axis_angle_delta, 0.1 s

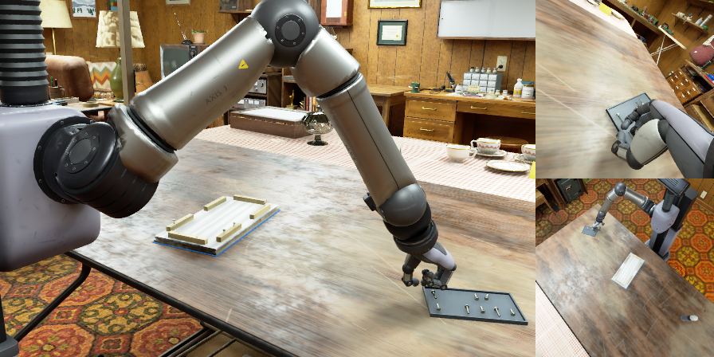R 468 -429 29, 9 27 -96, 78 -61 -10, 0, tips 14 30 90, 16 49 92, 6 36 62, -8 34 55. Base. Camera -301 -706 438, 76 59 -27, 62 -79 1

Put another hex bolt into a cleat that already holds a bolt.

position: -0.9 -2.8 -0.6; rotation: 0.01 0.06 -1.00 12.5; thumb: 0.0 0.0 0.0; index: -0.1 0.0 0.0; middle: 0.0 0.0 0.0; ring: 0.0 0.0 0.0
base: 0.0 0.0 0.0
